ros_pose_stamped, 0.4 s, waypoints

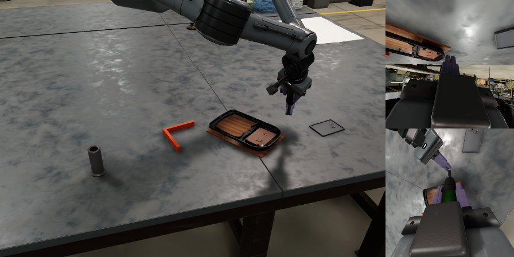R 457 90 205, -10 56 -82, 92 -26 -29, 31. L 438 196 75, 12 -64 -76, 98 18 1, 2. Base. Camera 659 -967 758, -40 73 -56, 88 48 0
right_pose: {position: {x: 0.4568, y: 0.0900, z: 0.2052}, orientation: {x: -0.785, y: -0.542, z: -0.123, w: 0.272}}
right_gripper: {position: 0.0306}
left_pose: {position: {x: 0.4381, y: 0.1964, z: 0.0752}, orientation: {x: 0.600, y: 0.719, z: -0.222, w: 0.270}}
left_gripper: {position: 0.0016}
base: {forward: 0.0000, left: 0.0000, turn_left: 0.000}

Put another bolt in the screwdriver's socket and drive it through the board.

right_pose: {position: {x: 0.4569, y: 0.0939, z: 0.2070}, orientation: {x: -0.785, y: -0.543, z: -0.122, w: 0.271}}
right_gripper: {position: 0.0000}
left_pose: {position: {x: 0.4391, y: 0.1963, z: 0.0756}, orientation: {x: 0.600, y: 0.719, z: -0.223, w: 0.272}}
left_gripper: {position: 0.0000}
base: {forward: -0.0004, left: -0.0003, turn_left: 0.000}
